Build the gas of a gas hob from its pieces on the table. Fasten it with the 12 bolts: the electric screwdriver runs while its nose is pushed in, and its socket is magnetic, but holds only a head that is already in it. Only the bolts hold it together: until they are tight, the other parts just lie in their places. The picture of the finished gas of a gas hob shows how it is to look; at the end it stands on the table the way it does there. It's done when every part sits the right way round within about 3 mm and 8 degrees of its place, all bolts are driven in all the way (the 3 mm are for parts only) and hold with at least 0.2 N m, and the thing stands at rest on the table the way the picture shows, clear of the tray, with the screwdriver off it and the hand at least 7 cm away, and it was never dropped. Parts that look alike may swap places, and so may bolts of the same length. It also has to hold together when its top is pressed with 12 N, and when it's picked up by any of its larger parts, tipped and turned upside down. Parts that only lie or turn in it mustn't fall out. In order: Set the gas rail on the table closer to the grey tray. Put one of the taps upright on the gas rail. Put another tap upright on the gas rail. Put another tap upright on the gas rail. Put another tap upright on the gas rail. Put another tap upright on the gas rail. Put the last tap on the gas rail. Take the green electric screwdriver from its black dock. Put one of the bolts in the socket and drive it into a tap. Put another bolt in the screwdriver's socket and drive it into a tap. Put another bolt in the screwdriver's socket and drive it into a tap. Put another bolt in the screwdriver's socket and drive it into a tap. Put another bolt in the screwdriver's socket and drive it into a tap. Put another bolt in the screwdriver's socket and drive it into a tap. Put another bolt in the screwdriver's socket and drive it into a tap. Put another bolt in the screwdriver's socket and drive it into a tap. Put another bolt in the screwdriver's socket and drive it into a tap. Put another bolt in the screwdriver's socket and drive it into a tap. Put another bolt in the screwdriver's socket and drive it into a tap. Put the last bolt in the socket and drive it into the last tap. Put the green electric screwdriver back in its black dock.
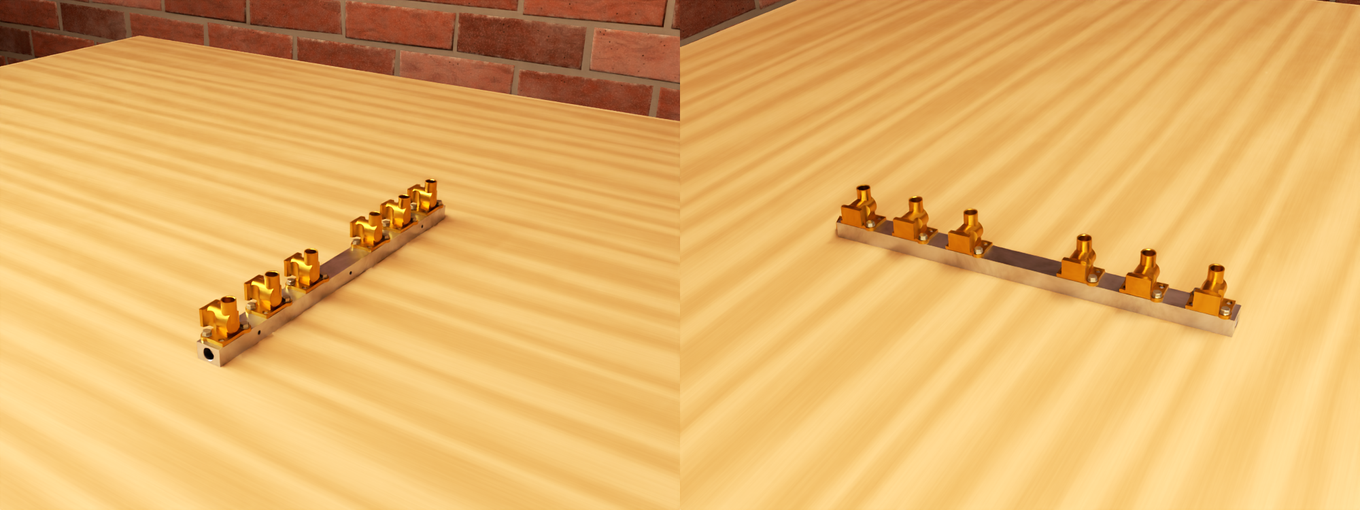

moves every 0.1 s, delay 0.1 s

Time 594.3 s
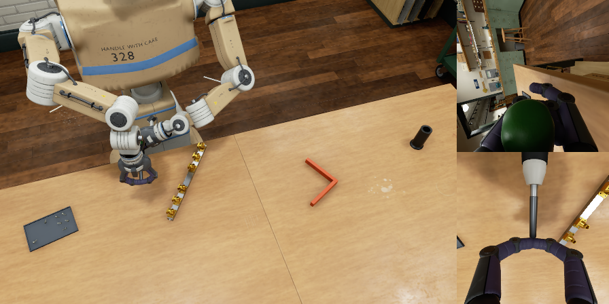C554 R430759409500600501599500514000t500495629i500504630e384672431 L407766447411543486542590507000t500502640i500519569e506734499

Rt500487503i500515502 Li498470451
Rt500491501 Li498471450
Rt500497500i500505501 L500498501i498470451
Rt500499499 Li498471450
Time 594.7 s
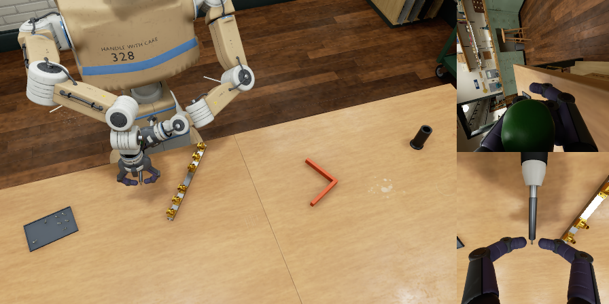C554 R430759409500600501599500514020t500481631i500517630e384672431 L407766447411543486542590507000t500502640i500519569e506734498

Li498470451
Li498471450
Li498470451
Li498471450
L500497503500500500500i498470451
L501494508502499501500i498471450
L503488515505496502500i498470451
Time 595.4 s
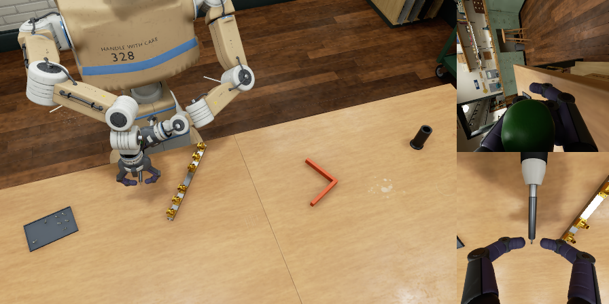C554 R430759409500600501599500514022t500480630i500519631e384672431 L407766447410542487542591507000t500502640i500519569e506734498

R500498499501503497500 L506478523510491506500i498471450
R500499497503507492500 L510468527515487509500i498470451
R500499499508513484500 L515460525520484512500i498471450e522512528
R500500503512519476500t500492501i500508500 L520456520523483515500i498470451
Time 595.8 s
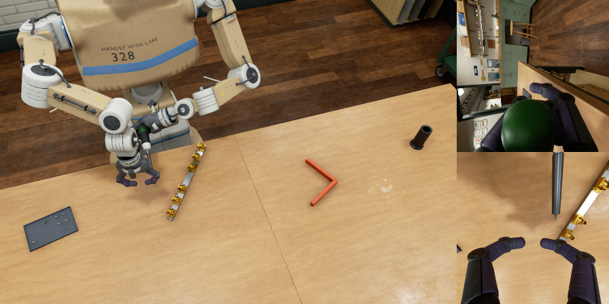C554 R431759408507600504599492507022t500480630i500519631e380672429 L411756456409537480530591528000t500502640i500519569e512739506

R500500509516526471500t500486504i500520509 L525454512525482518500i498471450
R500501515519531470500t500494500i500507501e422539491 L528456503526483519500i498470451
R504501520522533472500t500492503i500514508 L531459494526484520500i498471450
R509502523525534474500t500489510i500519510 L534463486526485521500i498470451
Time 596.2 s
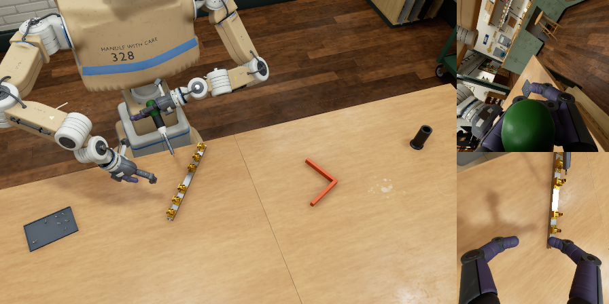C554 R432759412548587514584459466044t500470632i500531635e353684423 L422738459408524468498577563000t500502640i500519569e521742517

R515504527527535477500t500474514i500527511 L536469478525486522500t500493497i498471450
R521506530527536481500t500465511i500532507 L536476472523488522500i498470451
R529508534527537484500t500468505i500522503e486544514 L538483468522490521500i498471450
R535509538527538485500i500517500 L539488465521491521500i498470451
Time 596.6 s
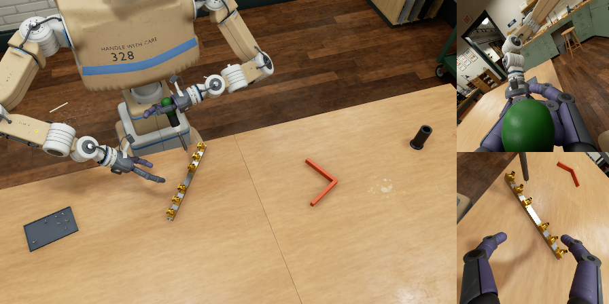C554 R440761422577564509541462417105t500440646i500562647e334702428 L436727449411510456464544582000t500502640i500519569e526741522

R540509540525538486500t500490499 L538493464519492520500t500494498i498471450
R539509538522537487500 L535498467517493518500i498470451
R534510533517533489500t500499500e530554523 L528504473513494515500i498471450
R525512526512526492500 L520509481509496510500i498470451
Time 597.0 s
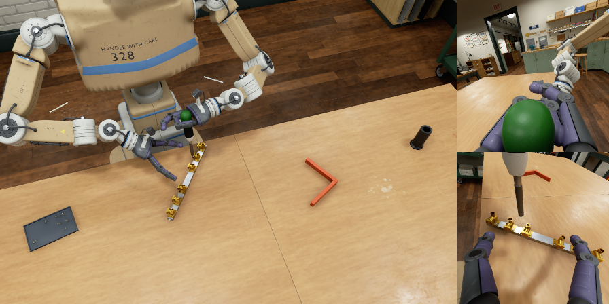C554 R456765436586549485488490401126t500425646i500573647e339722434 L452725434414498448449509585000t500503640i500519569e526740522

R515512517507516496500 L511510489506498505500i498471450
R506509509503508498500 L504506496i498470451
R502504504501503499500 L500503500i498471450
L499500501500499499500i498470451
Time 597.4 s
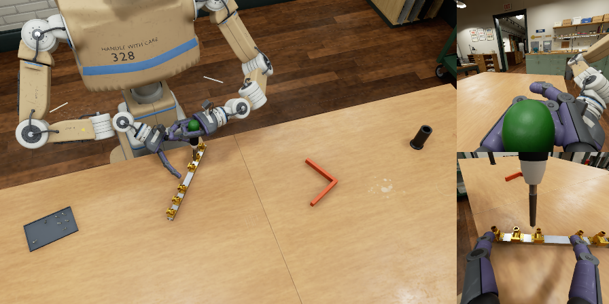C554 R462770441584547472468500405126t500426646i500574647e347736442 L456729430416495446446499584000t500503640i500519569e525741521

Li498471450
Li498470451
Li498471450
Li498470451
Li498471450
L499499501501500500500i498470451
Li498471450
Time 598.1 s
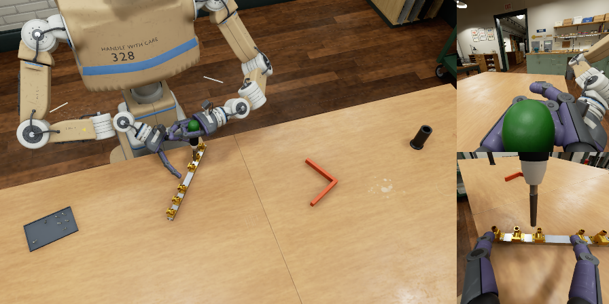C554 R462770441584547472468500405126t500426646i500574647e347737442 L456729429416496446446500584000t500503640i500519569e525742522

Li498470451
Li498471450
Li498470451
Li498471450
Li498470451
Li498471450
Li498470451
Li498471450
Li498470451
Li498471450
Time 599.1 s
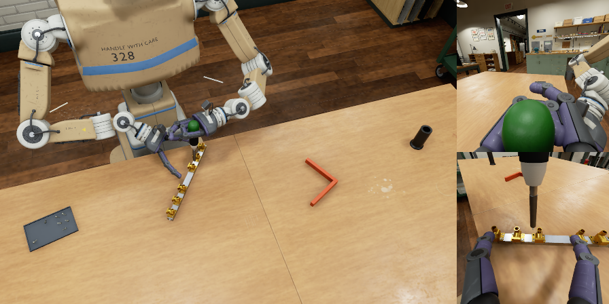C554 R462770441584547472468500405126t500426646i500574647e347737442 L456729429416495446446499584000t500503640i500519569e524742522

Li498470451
Li498471450
Li498470451
Li498471450
Li498470451
Li498471450
Li498470451
Li498471450
Li498470451
Li498471450
Li498470451
Li498471450
Li498470451
Li498471450
Li498470451
Li498471450
Li498470451
Li498471450
Li498470451
Li498471450
Li498470451
Li498471450
Li498470451
Li498471450
Li498470451
Li498471450
Li498470451
Li498471450
L500498501i498470451
L501500501i498471450
L502503500i498470451
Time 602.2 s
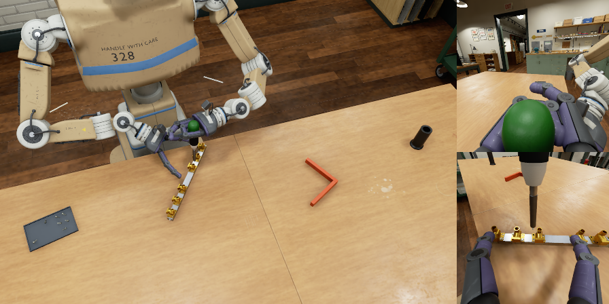C554 R462770441584547472468500405126t500426646i500574647e347737442 L456729430416495446446499584000t500503640i500519569e524742522

L502506500i498471450
L501507500i498470451
L500508501i498471450
L499507501i498470451
